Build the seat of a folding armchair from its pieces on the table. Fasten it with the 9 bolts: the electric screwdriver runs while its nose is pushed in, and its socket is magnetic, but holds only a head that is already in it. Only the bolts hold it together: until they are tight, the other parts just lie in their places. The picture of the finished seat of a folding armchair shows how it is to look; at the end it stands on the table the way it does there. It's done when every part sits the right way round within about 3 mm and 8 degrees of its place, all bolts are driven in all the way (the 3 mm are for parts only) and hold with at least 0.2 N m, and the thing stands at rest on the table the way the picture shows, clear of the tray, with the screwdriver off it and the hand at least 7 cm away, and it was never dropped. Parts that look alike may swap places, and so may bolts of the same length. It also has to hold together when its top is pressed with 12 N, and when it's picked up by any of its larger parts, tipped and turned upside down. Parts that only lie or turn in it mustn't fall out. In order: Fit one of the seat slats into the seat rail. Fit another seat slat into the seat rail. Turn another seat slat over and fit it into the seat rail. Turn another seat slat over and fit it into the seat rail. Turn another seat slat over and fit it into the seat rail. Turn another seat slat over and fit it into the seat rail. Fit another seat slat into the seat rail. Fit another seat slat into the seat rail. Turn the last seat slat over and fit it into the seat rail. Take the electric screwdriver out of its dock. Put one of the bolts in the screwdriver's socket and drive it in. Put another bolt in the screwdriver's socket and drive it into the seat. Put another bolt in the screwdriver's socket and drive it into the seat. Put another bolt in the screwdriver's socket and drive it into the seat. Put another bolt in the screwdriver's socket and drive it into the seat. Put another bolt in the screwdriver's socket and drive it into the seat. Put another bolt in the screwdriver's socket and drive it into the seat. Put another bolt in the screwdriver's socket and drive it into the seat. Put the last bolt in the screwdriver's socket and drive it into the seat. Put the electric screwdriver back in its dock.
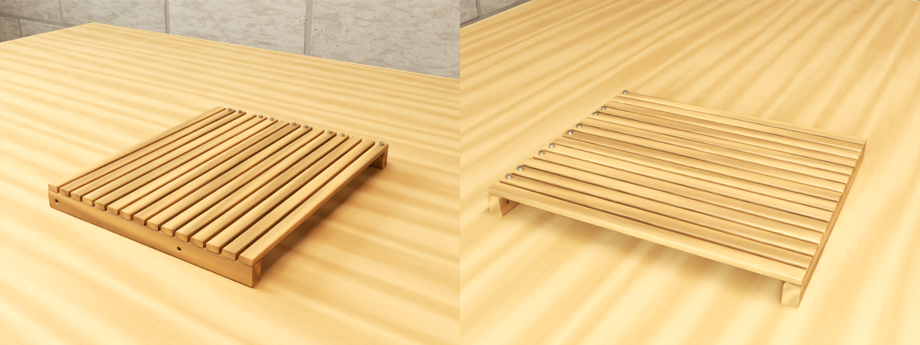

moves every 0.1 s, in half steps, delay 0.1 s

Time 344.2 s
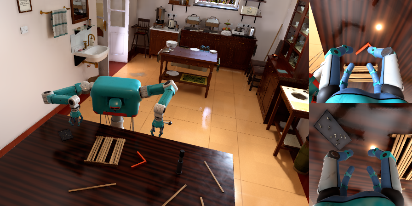C529 R362784652501600500566500425050t500469623i532500623m500532623r468500623e298745684 L528760603500600504564503423050t500531623i532500623m500468623r468500623e546695670

L604496509499444499500e542526524
L603496507499442499500
L602494509499442499500
L600494510499444499500
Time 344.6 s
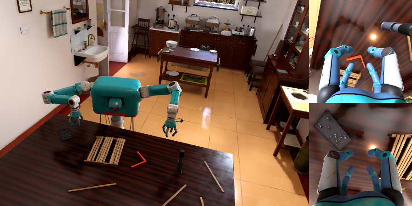C529 R362784652501600500566500425050t500469623i532500623m500532623r468500623e298745684 L550760605500600502590501457050t500531623i532500623m500468623r468500623e555700675

L602494509499444499500e521524510
R501496501 L604496509499442499500
L604498509499444499500
L599498508499446499500
